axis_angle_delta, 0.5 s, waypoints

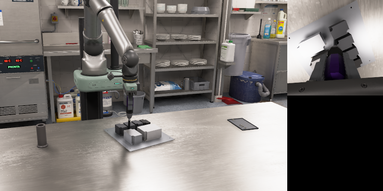R 511 78 156, -8 1 -100, -99 11 8, 30. Base. Camera 1755 -285 595, -90 31 -29, 32 95 2

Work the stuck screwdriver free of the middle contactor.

position: -0.1 -0.1 -0.2; rotation: 0.90 0.43 0.03 0.8; gripper: 0.0
base: 0.0 0.0 0.0
